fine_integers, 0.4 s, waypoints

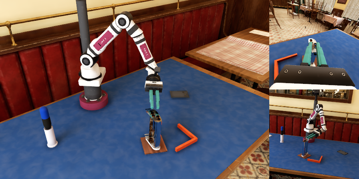R 365 -290 202, 8 -96 -28, -99 -10 8, 14. Camera 354 -1134 804, -8 85 -52, 100 9 0
36547,-29033,20226,15247,-12938,10610,1401

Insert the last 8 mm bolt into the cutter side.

36510,-28253,21273,15195,-13014,10630,1401
